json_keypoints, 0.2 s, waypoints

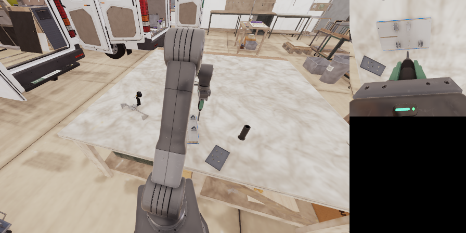R 557 -263 208, -1 0 -100, 99 -15 -1, 33. Base. Camera -86 -12 736, 72 -10 -68, -13 -99 0
{"arm": {"points": [558.2, -263.3, 328.4, 531.2, -258.9, 208.6, 583.2, -267.0, 208.2]}, "base": [0.0, 0.0, 0.000]}

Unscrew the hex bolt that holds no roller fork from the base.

{"arm": {"points": [568.9, -236.2, 310.5, 559.2, -233.6, 190.5, 578.7, -238.2, 190.5]}, "base": [0.1, 0.2, 0.000]}
